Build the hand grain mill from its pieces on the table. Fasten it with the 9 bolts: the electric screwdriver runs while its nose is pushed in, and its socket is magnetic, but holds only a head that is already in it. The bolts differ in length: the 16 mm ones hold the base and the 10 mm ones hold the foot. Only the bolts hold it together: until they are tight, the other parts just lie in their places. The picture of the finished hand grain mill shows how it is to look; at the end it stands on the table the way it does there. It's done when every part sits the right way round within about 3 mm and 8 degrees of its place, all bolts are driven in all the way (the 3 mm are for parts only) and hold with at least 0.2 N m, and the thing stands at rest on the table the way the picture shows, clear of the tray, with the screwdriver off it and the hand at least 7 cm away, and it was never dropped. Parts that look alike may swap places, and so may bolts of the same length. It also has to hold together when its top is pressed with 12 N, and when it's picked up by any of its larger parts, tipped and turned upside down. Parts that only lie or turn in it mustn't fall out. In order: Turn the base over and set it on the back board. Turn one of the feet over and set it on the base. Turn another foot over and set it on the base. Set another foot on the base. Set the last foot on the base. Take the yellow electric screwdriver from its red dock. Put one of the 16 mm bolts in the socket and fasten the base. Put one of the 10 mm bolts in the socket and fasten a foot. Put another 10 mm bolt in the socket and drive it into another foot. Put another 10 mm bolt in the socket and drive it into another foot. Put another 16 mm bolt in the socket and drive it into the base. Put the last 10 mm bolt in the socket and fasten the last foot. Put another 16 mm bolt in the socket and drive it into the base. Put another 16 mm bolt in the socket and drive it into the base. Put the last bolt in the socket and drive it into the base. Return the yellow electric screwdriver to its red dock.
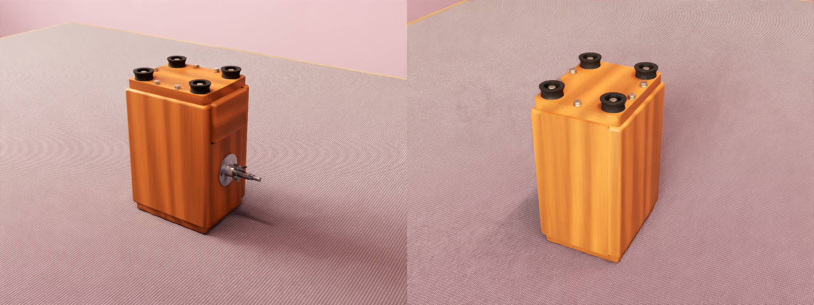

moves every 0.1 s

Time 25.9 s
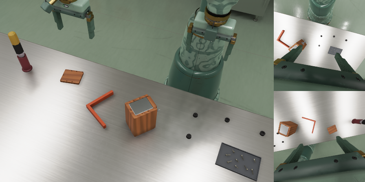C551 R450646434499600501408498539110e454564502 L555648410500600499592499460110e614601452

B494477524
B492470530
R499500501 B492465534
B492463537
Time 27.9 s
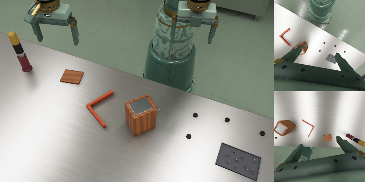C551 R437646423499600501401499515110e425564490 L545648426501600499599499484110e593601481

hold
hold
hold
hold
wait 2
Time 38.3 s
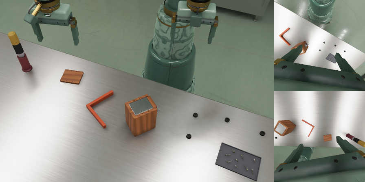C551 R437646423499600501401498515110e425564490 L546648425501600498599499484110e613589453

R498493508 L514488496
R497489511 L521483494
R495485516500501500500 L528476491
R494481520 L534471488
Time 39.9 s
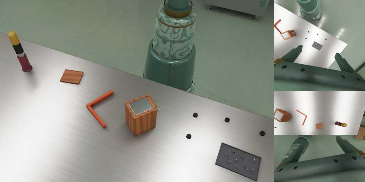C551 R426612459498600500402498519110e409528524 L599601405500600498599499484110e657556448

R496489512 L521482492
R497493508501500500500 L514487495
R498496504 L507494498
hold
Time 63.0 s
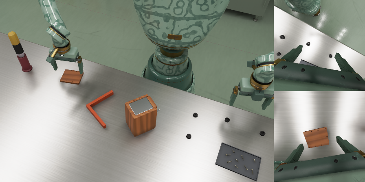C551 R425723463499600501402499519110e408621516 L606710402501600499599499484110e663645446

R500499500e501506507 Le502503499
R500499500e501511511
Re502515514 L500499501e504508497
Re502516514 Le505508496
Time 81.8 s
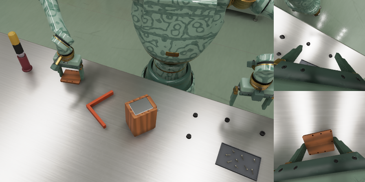C551 R427732461499600500402499520089e409641523 L606710402501600499599499484110e668657441

R500493499499498500500 L497494500501501501500
R502488496499493499500 L493490499502503503500
R503484493498488499500 L488486498503504505500
R506482488497482498500 L482482498504505507500
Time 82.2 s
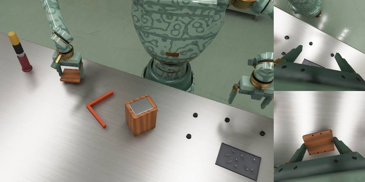C551 R428728460499600499401500510089e410641524 L603706402497600501598503481110e667656439

R510480484496477497500e500503500 L476478497504505509500
R516479481495474495500 L471475496505506510500
R521480480494473494500 L468475496506507510500
R527480479493473493500 L465475496505508511500
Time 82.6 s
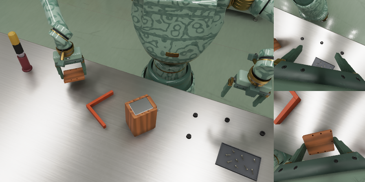C551 R434720452507600493403505475089e409642523 L591696400484598509595518473110e662656432

R531480479493474491500 L464478497505508512500
R535479478492474490500 L463478497505508512500
R537479478492475489500 L463478496505507512500
R541477478491476487500 L462478496504507512500
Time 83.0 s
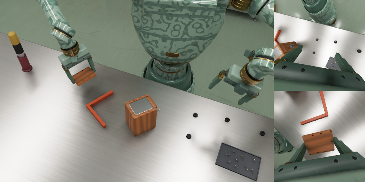C551 R448711443523597488421511440089e407641515 L576687399470593519587535465110e653656424

R543476478490477486500 L463479496504506512500
R545474479489478485500 L463479497503506513500e475507485
R546472479489479484500 L462480497503506513500
R546471480488481482500 L462481498503506513500
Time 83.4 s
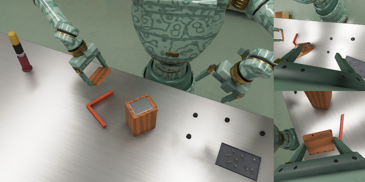C551 R466701434546588486447514416089e406639505 L560678398457586528576551460110e643658417

R545470480487482481500 L461481497503506513500
R543468480486484480500e501494476 L461481498502506513500
R542467481486486479500 L461482498502506513500
R539466481485489479500 L461482499502505514500e469510490
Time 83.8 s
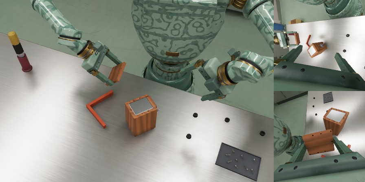C551 R484688426571569485473507404089e406637494 L544671397445575536561566456110e631659412

R535467481484492478500e502502481 L461483499502505514500
R528469482485495479500 L464486499502504512500
R520472484487497482500 L469487500501503510500
R516476487488498483500 L472488502500503510500
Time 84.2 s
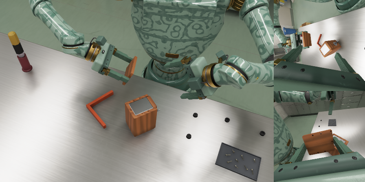C551 R497675418588543481483492402089e407639487 L529664397436564543546577455110e618663409

R512480489489500485500 L475491502500503509500
R508483489490502486500 L476492502501502509500
R505484490491503487500 L477492502501502508500
R504484491490504486500 L476492503501502509500
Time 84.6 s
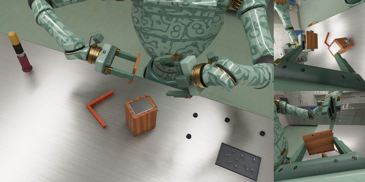C551 R501667414594522476480481404089e408651487 L519661398430555546534582454110e610665408

R501484490488506484500 L472492504501502510500e474508505
R497484488487509482500 L467493505501502511500
R491486489486513482500 L465494508500503512500
R486490491486516483500e523557526 L466496509500503512500
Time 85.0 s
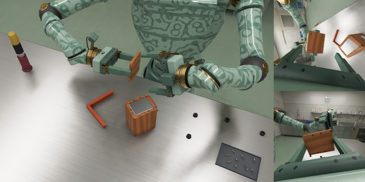C551 R499661409593494463463470412089e413669492 L506658400425543550519587454110e599669410

R483494493488516485500e528556528 L471497508501502511500
R483497495491515487500e532549526 L477498507501501509500
R487499498494511491500 L486499506500500506500
R492500500496507495500e520523513 L491500505500500504500
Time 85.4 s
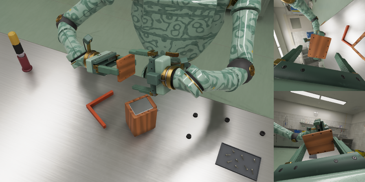C551 R492659407581473447441467426089e424688502 L496657403421533552507589455110e591673413

R496501500498504498500 L496501503
hold
hold
hold
hold
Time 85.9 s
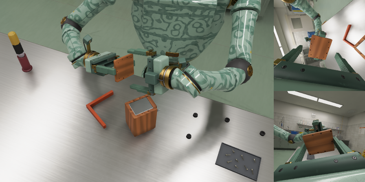C551 R491659407578470445438467429089e427692504 L495657404421531552505589455110e590674414

hold
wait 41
L498500502
L495502504500500501500
L491504506
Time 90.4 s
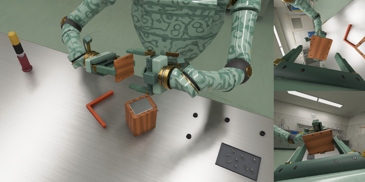C551 R491659407578470445438467429089e427691504 L493658404420531552505589455110e589674414

L489504507500500502500
L489504507
L492503506
L496501504500500501500
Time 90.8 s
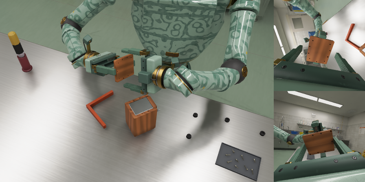C551 R491659407578470445438467429089e427691504 L490660407420529552503589455110e587676416

hold
hold
L500499500500500500460
L500499500500500500460
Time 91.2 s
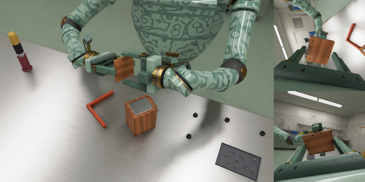C551 R491659407578470445438467429089e427691504 L489660407420529553503589455075e586676416

L500499501500500500460
L500500501500500500490
L500500501500500500490
L500500501500500500490
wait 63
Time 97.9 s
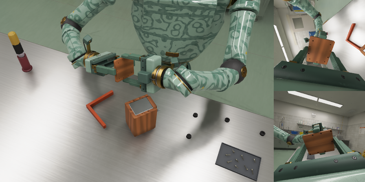C551 R491659407578470445438467429089e427691504 L489660407420529552503589455073e586676416

R500499500500500500521
hold
hold
R501500501 L501499500
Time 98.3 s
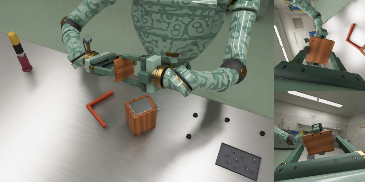C551 R491659407578470445438467429110e427691504 L489660407420529552503589455073e586676416

hold
R498500502
R494501504 L500499500500500499500
R488503507e506506511 L501501499499500498500
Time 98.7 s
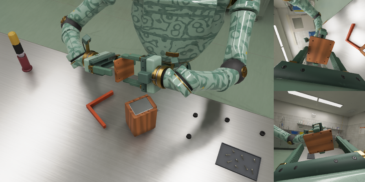C551 R490660408578470445438467429110e427691505 L489660407420529552503589455073e586676416

R481504510 L503503498496500496500
R473504510e511509516 L504507497493501492500
R467502510e512509514 L503510496491501489500
R460502509e513511509 L502514495490501487500
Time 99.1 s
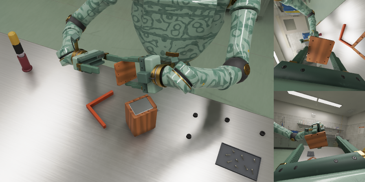C551 R478662412578471445438467429110e431694511 L491663405425544550513583446073e587672414

R456501508e512511504 L502517494489501486500
R457500506e511510498 L502518495488501485500
R462499506e509508494 L501518496487501484500
R472499505 L501518496487501484500
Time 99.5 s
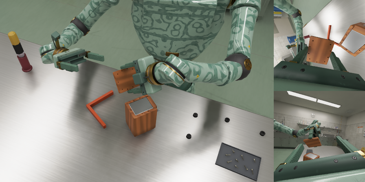C551 R461662415578471445438467429110e436698512 L491671403438567541529568432073e585664411

R483499503e503503495 L500518496488502485500
R492499501 L501517496488502485500
L501517495488502484500
L502516496488502484500
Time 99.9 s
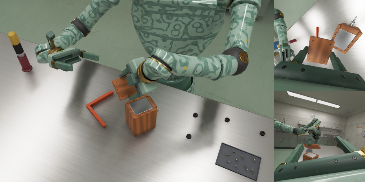C551 R458662415578471445438467429110e436699511 L491679401456585529539548421073e580657410

L501516497488502485500
L502516496488502485500
L502516496488502484500
L502515497488502484500
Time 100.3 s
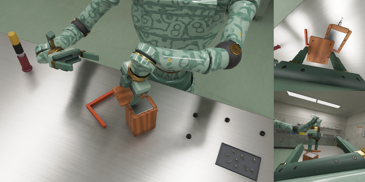C551 R458662415578471445438467429110e436699511 L492686400477596514545524414073e573651411

L502515498489502484500
L503513498490502486500
L503511498491502488500
L502507498494501491500
